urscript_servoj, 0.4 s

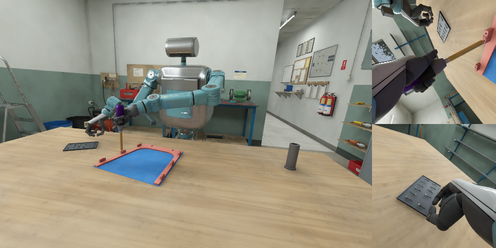R joints 27 24 -14 104 3 -81 66, 571 -301 33, 21 21 -95, 72 -69 1, 0, tips 18 36 106, 19 57 108, 6 44 74. L joints 83 15 -91 79 10 -27 -7, 679 -55 161, 93 -1 -37, 2 100 3, 0, tips 65 -96 79, 21 -30 77, 5 -27 63. Torso joints 248. Base. Camera 1193 523 353, -89 -39 -24, -41 91 4
servoj([0.4685, 0.4181, -0.2414, 1.8163, 0.0457, -1.4208, 1.1466]) # right
rq_move(255) # right
set_thumb([0.018, 0.036, 0.106]) # right
set_index([0.019, 0.057, 0.108]) # right
set_middle([0.006, 0.044, 0.074]) # right
servoj([1.4563, 0.2566, -1.5925, 1.3863, 0.1720, -0.4759, -0.1152]) # left
rq_move(255) # left
set_thumb([0.065, -0.096, 0.079]) # left
set_index([0.021, -0.030, 0.077]) # left
set_middle([0.005, -0.027, 0.063]) # left
set_torso([0.248])
set_base([0.000, 0.000, 0.0000])

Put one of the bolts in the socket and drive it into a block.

servoj([0.4695, 0.4180, -0.2415, 1.8150, 0.0460, -1.4205, 1.1463]) # right
set_thumb([0.017, 0.037, 0.106]) # right
set_index([0.018, 0.057, 0.108]) # right
set_middle([0.006, 0.043, 0.074]) # right
servoj([1.4488, 0.2486, -1.5925, 1.3730, 0.1654, -0.4710, -0.1149]) # left
rq_move(254) # left
set_thumb([0.065, -0.095, 0.080]) # left
set_index([0.021, -0.031, 0.069]) # left
set_middle([0.006, -0.032, 0.057]) # left
